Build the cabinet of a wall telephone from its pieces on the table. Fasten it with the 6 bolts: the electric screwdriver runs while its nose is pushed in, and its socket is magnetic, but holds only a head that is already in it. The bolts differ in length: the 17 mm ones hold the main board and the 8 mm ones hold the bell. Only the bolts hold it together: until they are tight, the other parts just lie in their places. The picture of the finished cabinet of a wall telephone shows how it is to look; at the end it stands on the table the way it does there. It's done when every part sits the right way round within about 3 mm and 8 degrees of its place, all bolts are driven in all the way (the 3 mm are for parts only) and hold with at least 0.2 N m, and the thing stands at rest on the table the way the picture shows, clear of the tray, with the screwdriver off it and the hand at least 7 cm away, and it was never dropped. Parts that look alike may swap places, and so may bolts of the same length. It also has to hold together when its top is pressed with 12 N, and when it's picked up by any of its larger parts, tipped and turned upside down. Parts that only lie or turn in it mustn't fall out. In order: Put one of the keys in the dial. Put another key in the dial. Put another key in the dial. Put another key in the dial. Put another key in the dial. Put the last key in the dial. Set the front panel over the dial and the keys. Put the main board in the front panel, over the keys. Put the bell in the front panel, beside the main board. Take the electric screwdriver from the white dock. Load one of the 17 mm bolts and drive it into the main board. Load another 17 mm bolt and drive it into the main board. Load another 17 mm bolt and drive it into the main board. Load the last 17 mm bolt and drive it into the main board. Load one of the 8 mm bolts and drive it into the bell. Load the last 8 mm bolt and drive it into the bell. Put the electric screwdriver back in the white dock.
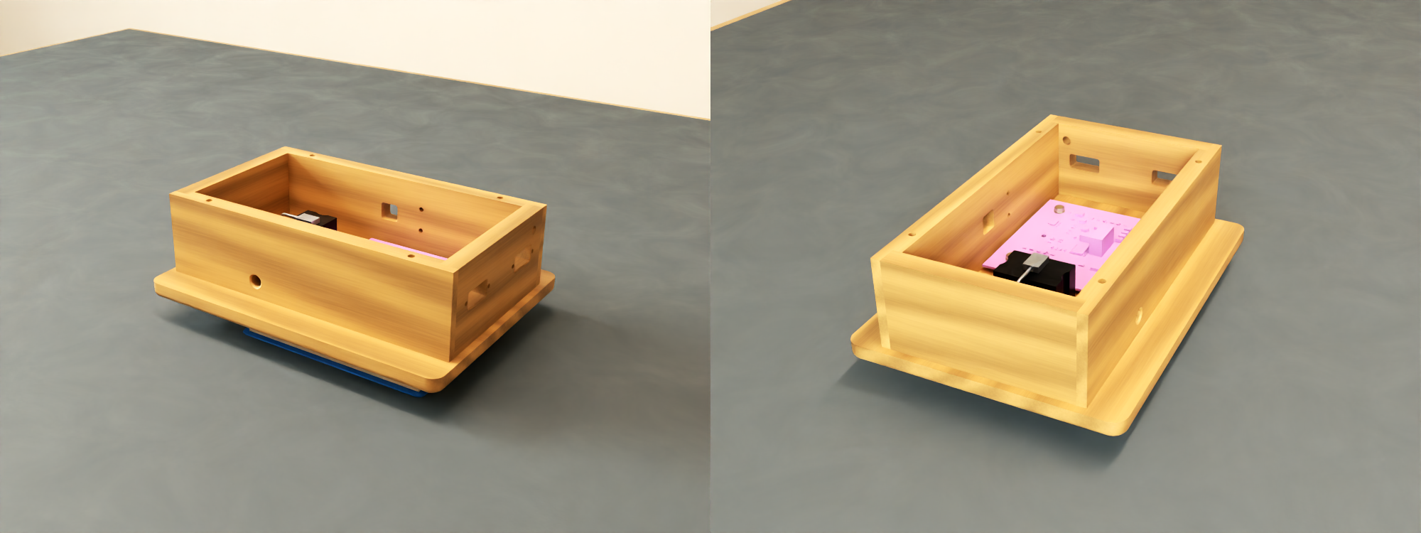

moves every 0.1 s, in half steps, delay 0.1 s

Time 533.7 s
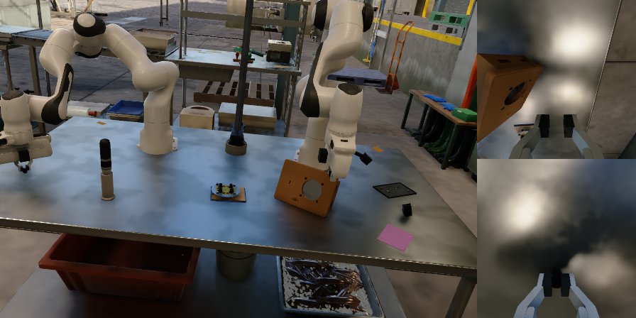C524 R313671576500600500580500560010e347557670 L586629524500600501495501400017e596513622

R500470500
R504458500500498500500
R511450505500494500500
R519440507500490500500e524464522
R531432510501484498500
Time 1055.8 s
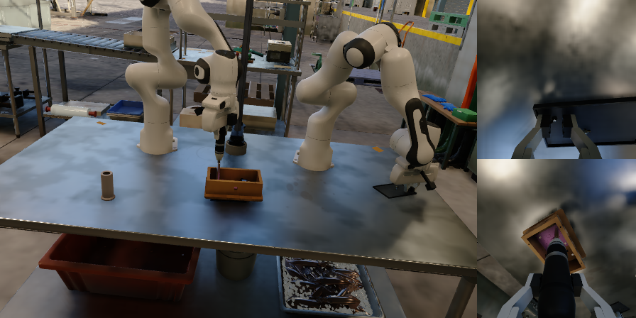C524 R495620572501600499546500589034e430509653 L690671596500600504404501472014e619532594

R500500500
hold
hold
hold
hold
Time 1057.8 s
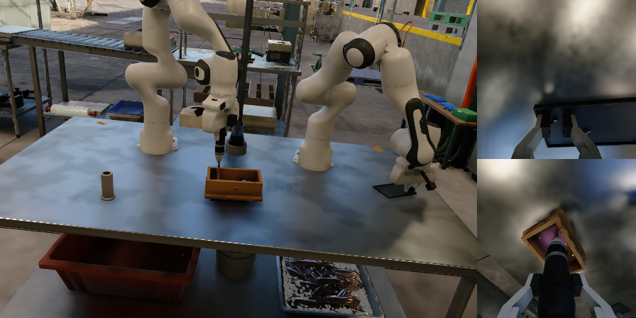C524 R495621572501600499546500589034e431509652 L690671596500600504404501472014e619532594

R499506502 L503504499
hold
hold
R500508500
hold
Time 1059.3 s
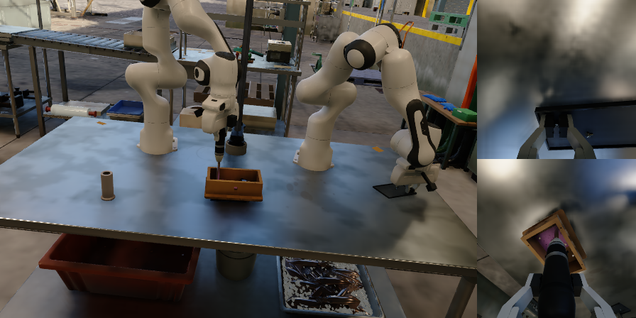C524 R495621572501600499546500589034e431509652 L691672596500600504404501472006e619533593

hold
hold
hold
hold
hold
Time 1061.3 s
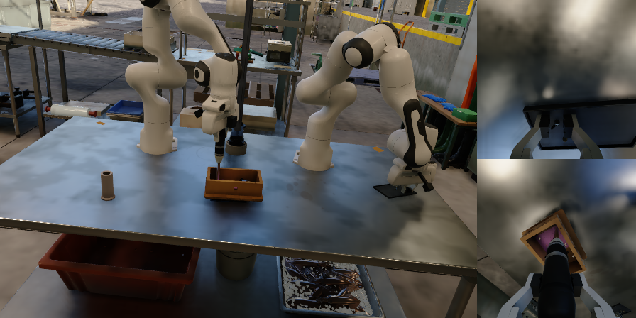C524 R495622572501600499546500589034e431509651 L687672596500600504404501472016e618532593

R499508502
hold
R500508500
hold
hold
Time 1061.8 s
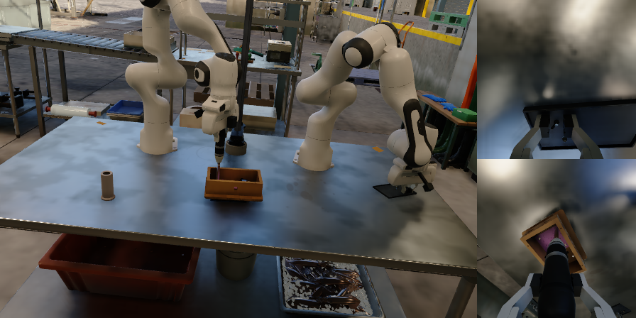C524 R495622572501600499546500589034e431509651 L687672596500600504404501472016e618532593

R499508502
hold
hold
hold
hold
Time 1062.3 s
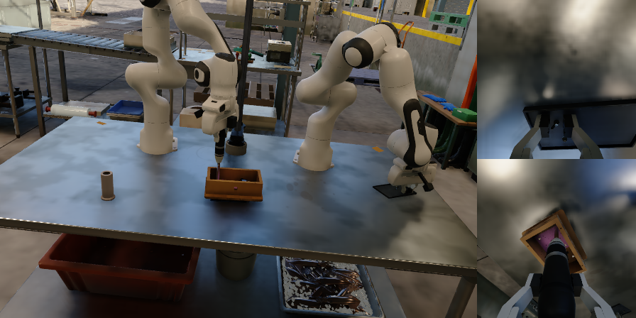C524 R495622572501600499546500589034e431509651 L687672596500600504404501472016e618532593

hold
hold
hold
hold
hold
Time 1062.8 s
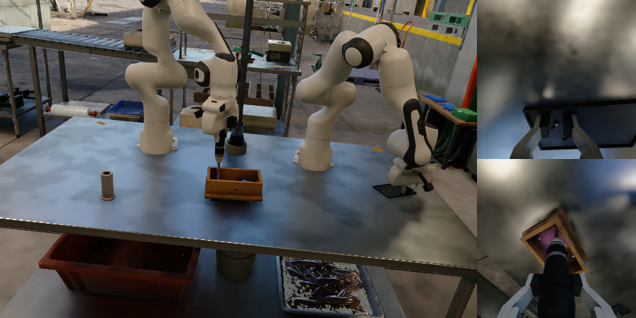C524 R495622572501600499546500589034e431509651 L687672596500600504404501472016e618532593

hold
hold
R499508502
hold
hold
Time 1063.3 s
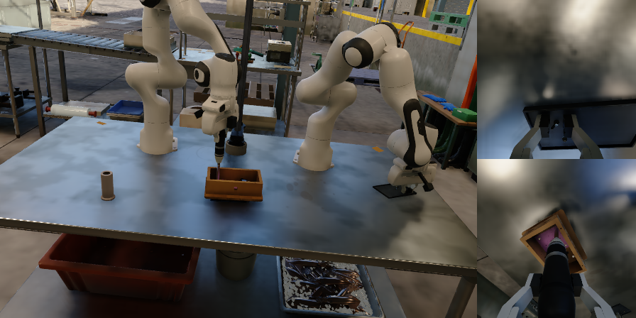C524 R495623572501600499546500589034e431509651 L687672596500600504404501472016e618532593

hold
hold
R500508500
hold
hold
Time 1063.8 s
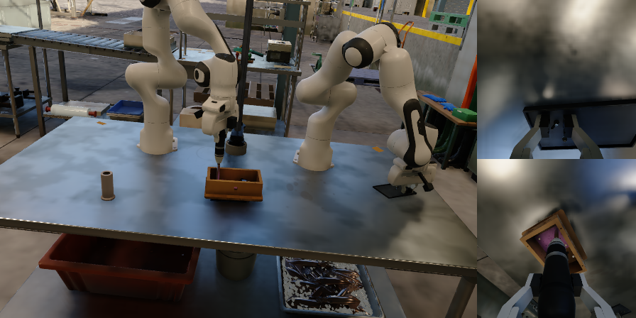C524 R495623572501600499546500589034e431509651 L687672596500600504404501472016e618532593

hold
hold
R499508502
hold
hold
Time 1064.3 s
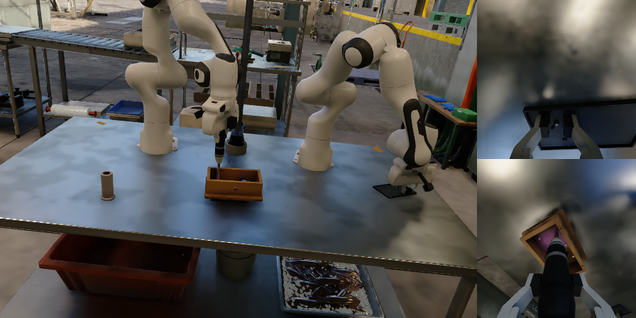C524 R495623572501600499546500589034e431509651 L687672596500600504404501472016e618532593

R499508502
hold
R499510502
hold
hold
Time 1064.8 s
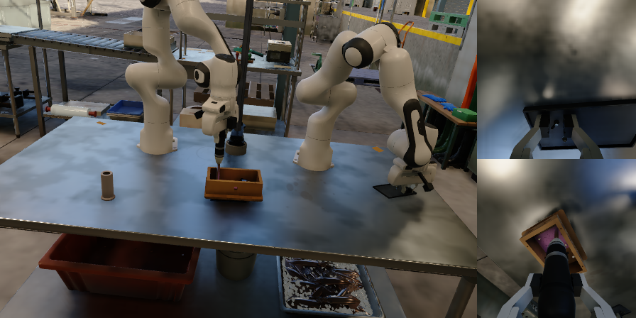C524 R495623572501600499546500589034e431509651 L687672596500600504404501472016e618532593

hold
hold
hold
hold
hold
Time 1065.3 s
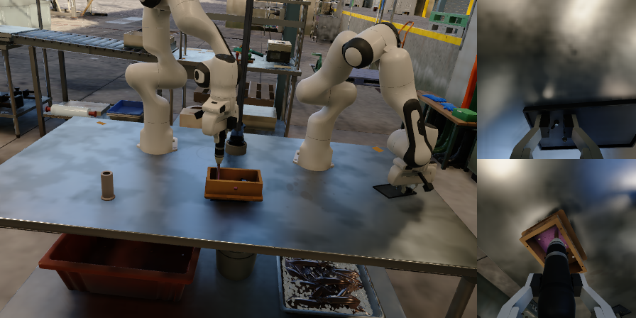C524 R495623572501600499546500589034e431509650 L687672596500600504404501472016e618532593

hold
hold
hold
hold
hold
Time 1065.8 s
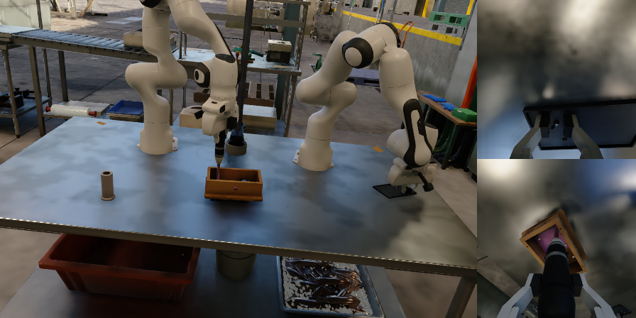C524 R495623572501600499546500589034e431509650 L687672596500600504404501472016e618532593

hold
hold
hold
hold
hold
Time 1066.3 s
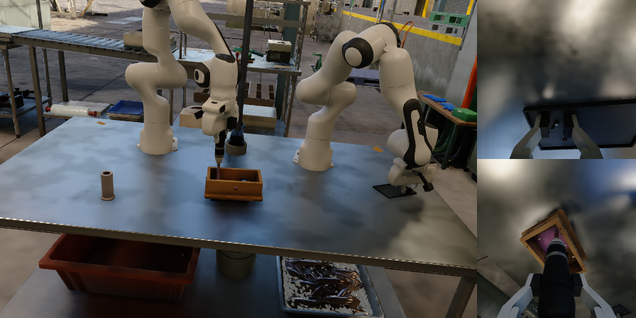C524 R495623572501600499546500589034e431509650 L687672596500600504404501472016e618532593

hold
hold
hold
hold
hold
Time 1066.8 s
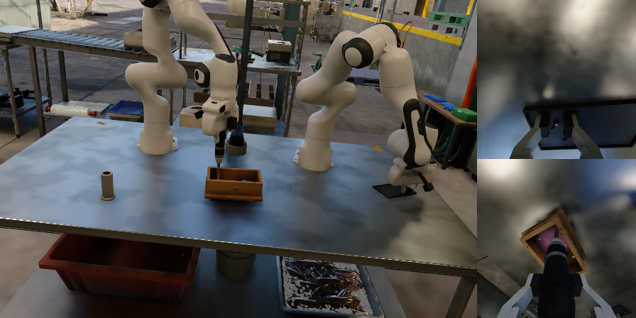C524 R495623572501600499546500589034e431509650 L687672596500600504404501472016e618532593

hold
hold
R499506502
R499502502
R499498502
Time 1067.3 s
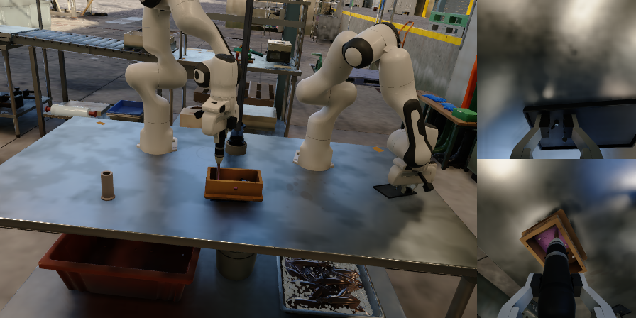C524 R495623572501600499546500589034e431509651 L687672596500600504404501472016e618532593

R499494502
R500494500
R500492500
R501490498
R501488498
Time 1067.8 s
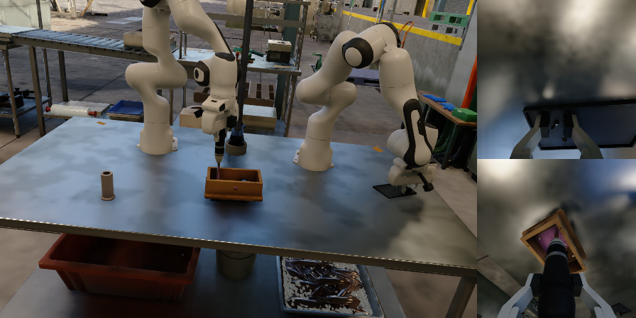C524 R495622572501600499546500589034e431509652 L687672596500600504404501472016e618532593

R500490500
hold
hold
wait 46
R500496500 L501496503500504500500
L500488504500508500503
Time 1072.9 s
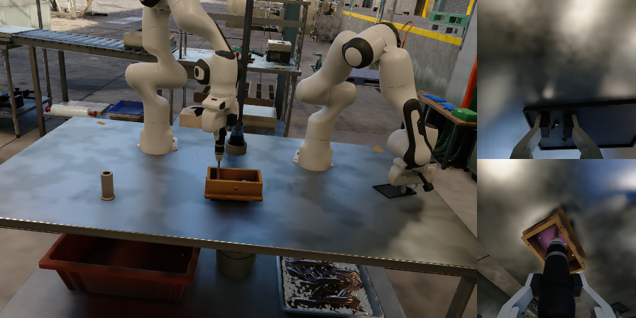C524 R495621572501600499546500589034e431509652 L687672596500600504404501472016e618532593

L500480507500518500500
R500496500 L499476509500530500497
L499480513500536500500
R500494500 L499488516500536500500
L501502514500530500500
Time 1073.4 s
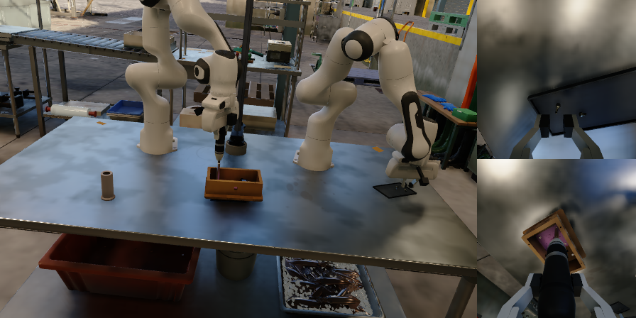C524 R495620572501600499546500589034e430509653 L687667598501600503400501496013e618528599

L501512510500520500500
R500496500 L500518504
L501520503500502500500
L500514500
L500506500
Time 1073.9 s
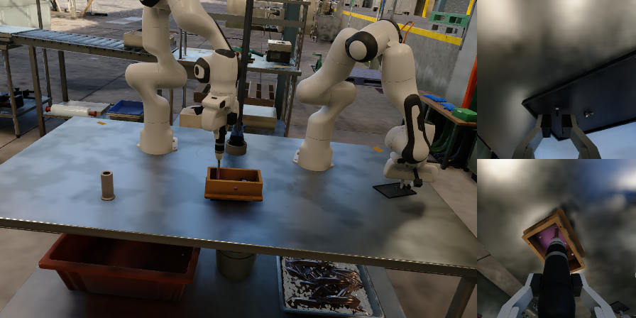C524 R495619572501600499546500589034e430509653 L688671600502600503400502509013e621529599

R500496500
hold
hold
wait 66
L498504499
L497506501
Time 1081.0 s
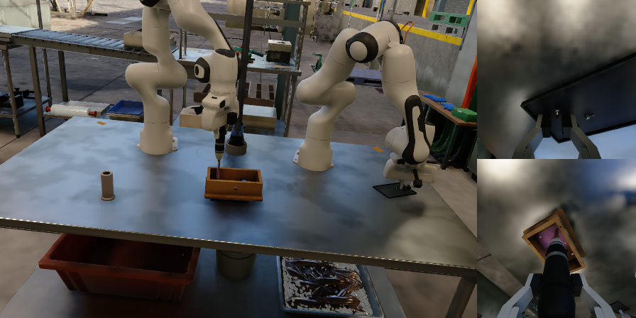C524 R495619572501600499546500589034e430509653 L687671600502600503400501509013e622529598

L499506502
L500504500
hold
hold
hold
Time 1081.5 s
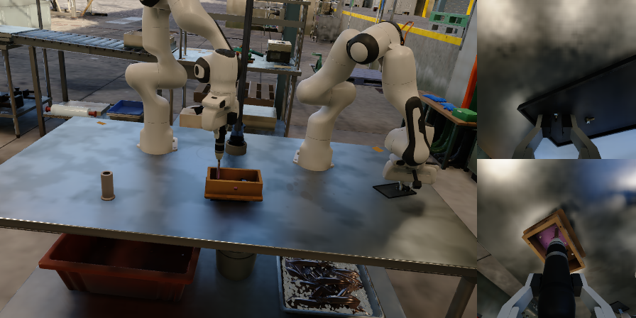C524 R495619572501600499546500589034e430509653 L687672600502600503400501509013e622530597

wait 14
L500500500500500500495
hold
hold
hold
hold
hold
L500500500500500500494
hold
hold
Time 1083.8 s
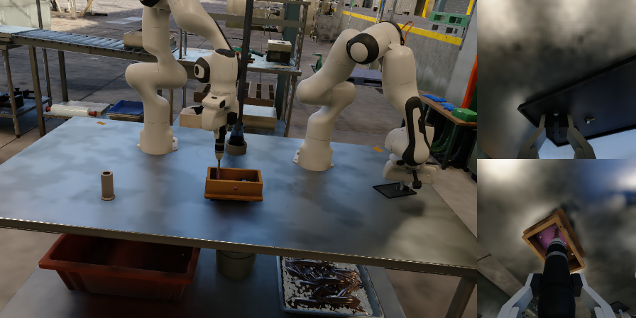C524 R495619572501600499546500589034e430509653 L687672600502600503400501509006e622530597

hold
hold
hold
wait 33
R500488500 L500492500
R502472501 L500482500
